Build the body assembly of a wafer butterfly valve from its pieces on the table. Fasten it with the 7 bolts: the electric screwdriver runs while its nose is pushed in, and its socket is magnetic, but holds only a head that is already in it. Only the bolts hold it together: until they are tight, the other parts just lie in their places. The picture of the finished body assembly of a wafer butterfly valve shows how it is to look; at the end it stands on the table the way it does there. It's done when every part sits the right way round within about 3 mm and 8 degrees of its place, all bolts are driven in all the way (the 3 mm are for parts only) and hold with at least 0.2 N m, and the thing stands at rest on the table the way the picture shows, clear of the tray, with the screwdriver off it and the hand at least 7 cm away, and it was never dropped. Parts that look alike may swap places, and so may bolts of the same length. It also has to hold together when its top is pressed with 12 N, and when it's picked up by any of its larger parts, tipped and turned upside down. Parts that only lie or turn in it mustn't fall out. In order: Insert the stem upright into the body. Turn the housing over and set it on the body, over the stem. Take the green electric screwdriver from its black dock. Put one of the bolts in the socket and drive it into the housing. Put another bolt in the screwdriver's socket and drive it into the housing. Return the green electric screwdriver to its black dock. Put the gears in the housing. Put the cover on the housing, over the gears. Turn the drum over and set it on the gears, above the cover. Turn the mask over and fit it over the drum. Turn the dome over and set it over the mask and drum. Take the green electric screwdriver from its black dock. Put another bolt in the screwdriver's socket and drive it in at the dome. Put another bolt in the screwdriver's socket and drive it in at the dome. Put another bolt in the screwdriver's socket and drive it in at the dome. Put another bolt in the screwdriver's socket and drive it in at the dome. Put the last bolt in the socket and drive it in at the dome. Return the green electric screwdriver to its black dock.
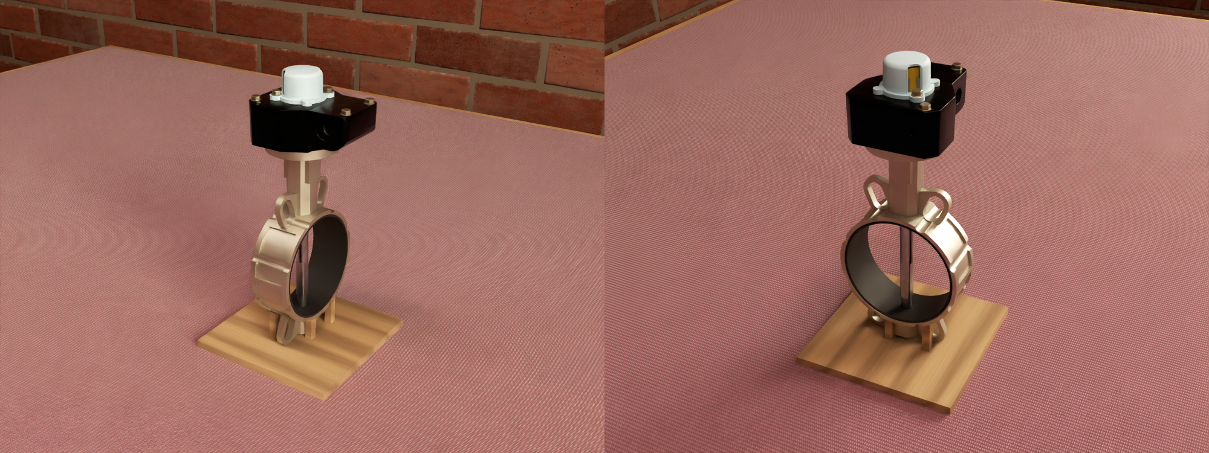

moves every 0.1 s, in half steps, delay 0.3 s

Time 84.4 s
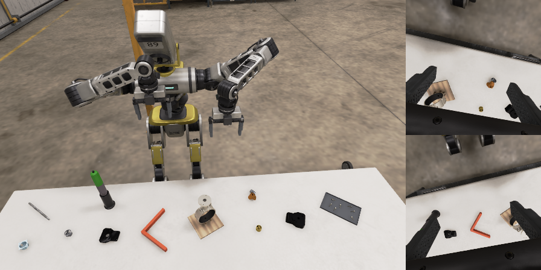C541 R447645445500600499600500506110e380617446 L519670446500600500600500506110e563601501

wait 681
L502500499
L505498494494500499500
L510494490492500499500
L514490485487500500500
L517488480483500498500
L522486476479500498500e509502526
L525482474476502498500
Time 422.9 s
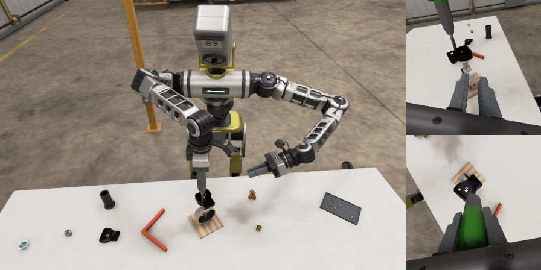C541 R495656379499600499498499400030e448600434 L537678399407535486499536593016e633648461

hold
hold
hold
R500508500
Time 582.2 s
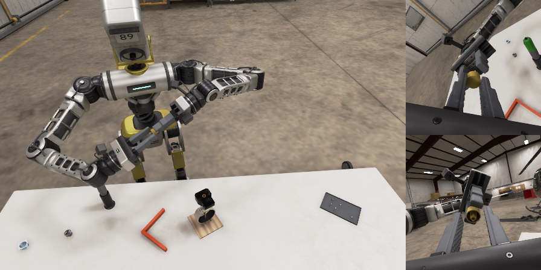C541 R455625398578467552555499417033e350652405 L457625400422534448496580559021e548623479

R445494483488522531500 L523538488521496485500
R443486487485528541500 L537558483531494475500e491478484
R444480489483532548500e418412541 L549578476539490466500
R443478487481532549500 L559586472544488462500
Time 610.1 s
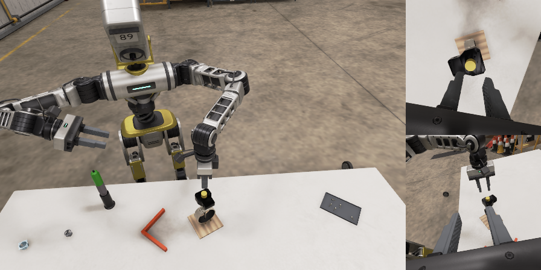C541 R420627388589544509510501400038e316624424 L497671387496600494500506600031e531611456

R441586484504506532500e489498516 L519432549476500515500
R440586482504504532505 L519430549476500515500
R439588481504506532500 L519432549476502515500
R438588484504506532500 L518432551476502515500
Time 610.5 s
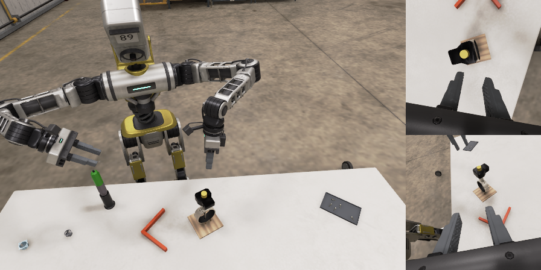C541 R409643385579560507506505400038e314625427 L501659396487597478499522597031e541609469

R438586484501506532500 L517434550476500515500
R438586484501508532500 L516438545478500514500
R438584484501508532500 L516446538481500511500
R438584484501508532505 L513456530484500509500
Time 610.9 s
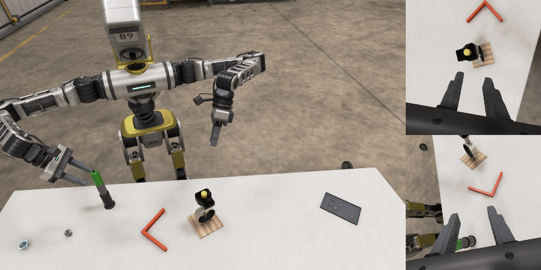C541 R396662381563577506500509400043e312626429 L505644407477589460496540591031e550610489

R440584482501508532500 L507472520492500506500
R440584482501508532500 L503490508497500502500
R437584482498508531500 L500498500
R438584484498508531500
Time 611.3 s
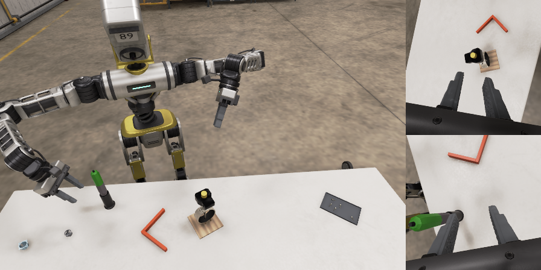C541 R382681377544590504492508401048e311628430 L508633416470580448492552585031e552614505

R439582485498508531500e509506486
R439582485498508531504
R445574483497508527500
R455568486498506521497
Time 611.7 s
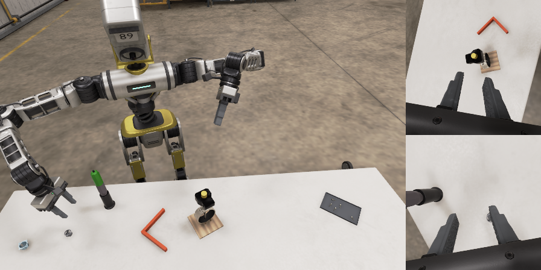C541 R369699374522598502484505401048e313630428 L508632416470580448492553585031e552614506

R466558491498504517500
R481546494498504511500
R490534497499502506500
R496524498
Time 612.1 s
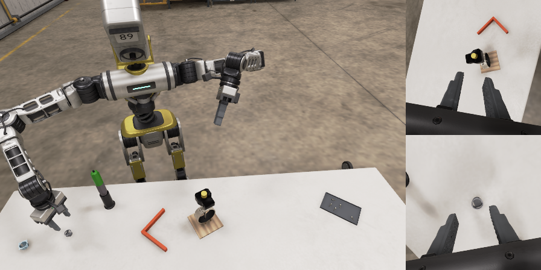C541 R357716371503600500478501402049e316633425 L508632416470580448492553585031e552614506

R498514501
hold
hold
R502500499
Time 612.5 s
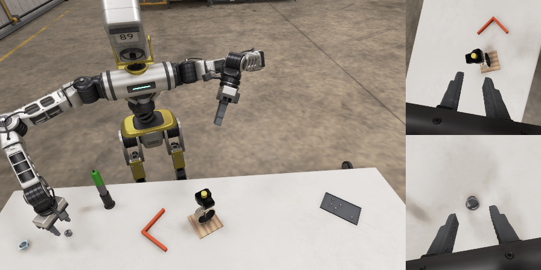C541 R355723370500600499477499403049e318635423 L508632416470580448492553585031e552614506

hold
R500500500
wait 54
R500504500500500500495
R500514500
R500524500500500500495
R500530503
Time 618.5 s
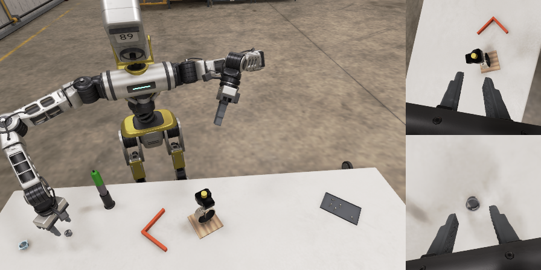C541 R355723370500600499477499403049e318635423 L508632416470580448492553585031e552614506

R500532503
R498528501
R500524500
R500518500
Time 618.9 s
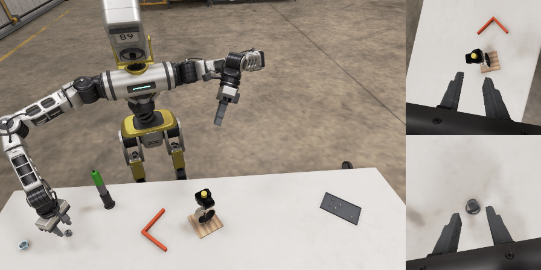C541 R355728370500600499477499403039e319638421 L508632416470580448492553585031e552614506

R498512501500500500503
R500506500
R500502500500500500495
hold
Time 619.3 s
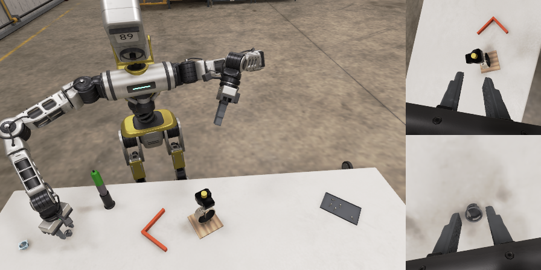C541 R355733370500600499477499403039e321639420 L508632416470580448492552585031e552614506

R500500500500500500463
hold
hold
hold
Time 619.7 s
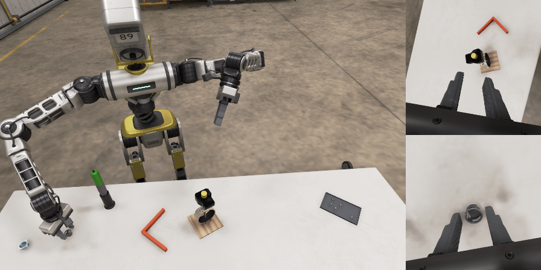C541 R355734370500600499477499403037e321640420 L508632416470580448492553585031e552614506

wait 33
R500490500 L485502494499502506505
R501474502e494484502 L459502485500506517500
R508458501502502496500 L435502479500512527500
R519446506504506489500 L417502472501516534500e497498465
R537438510509510478500 L405502469500516540500
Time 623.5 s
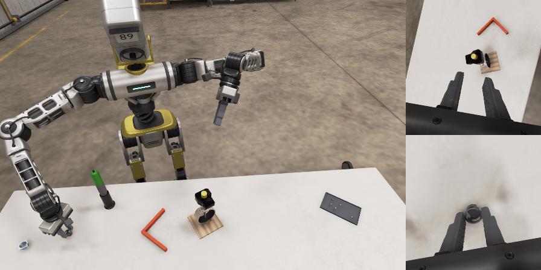C541 R355732370500600499477499403026e320638421 L505632415466578448491552585036e552614504

R555432514515514469500 L398500466499518543500
R571428519519518461500 L395502466501520544505
R581428522521520457500 L397504465502520546500
R585426524524520455500e495488504 L403502467501518542503e484526432
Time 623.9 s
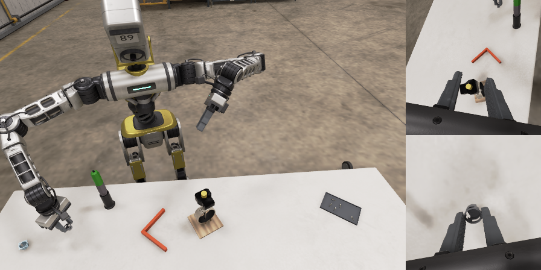C541 R360722372509600502473504404026e317635423 L489633410444568453488550586036e552614497

R588426524527520453500 L413502473501516534500
R587424523527520453500 L426504478502512526500
R585424524530518453500 L441506481501508519500
R582422524531516455500 L458506487500504510500
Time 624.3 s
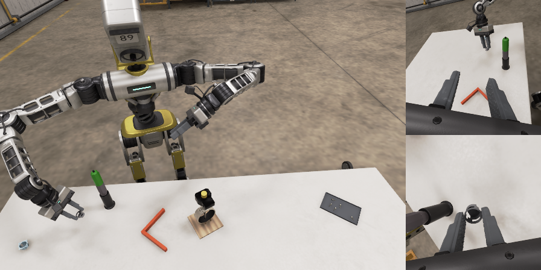C541 R377706377539591514465529411026e316633425 L467633402419547464485544589042e549619483

R582422524532514456500 L471508491
R582420524535514457500 L484506495498500501504
R581420522537512455500
R580418520535510457500 L500502500500500500497
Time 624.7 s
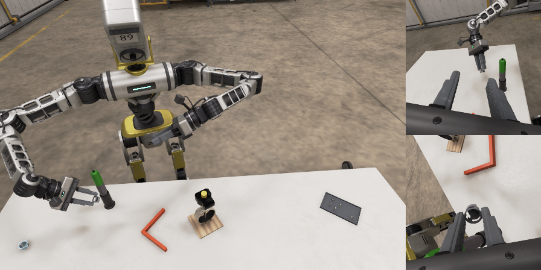C541 R398687382573564525470562428026e316634424 L453634398411535470485541590042e544624471

R580418520536506458500
R578418522538504457500e522516479
R577416520538504457500
R573418521536502458500
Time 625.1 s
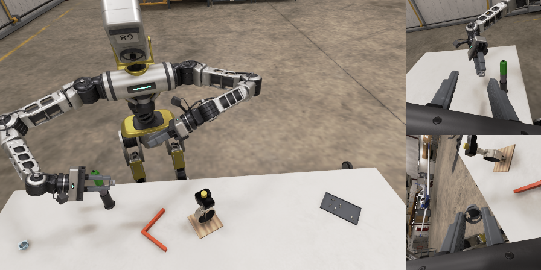C541 R416669388591529531490586450026e319637421 L452635397411534470485541590046e544624471

R567422520536500461500
R559432516533498463500
R548444511527496470500
R533462508517498480500
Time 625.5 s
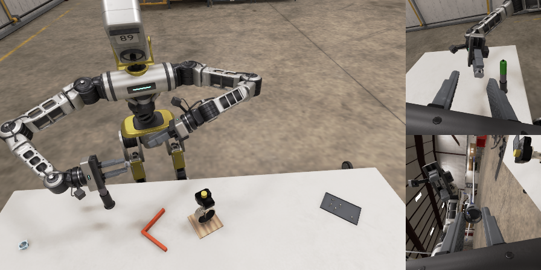C541 R431653392594495533515595473026e323641418 L452635397411534470485541590043e544625471

R515482504507500490500
hold
hold
hold
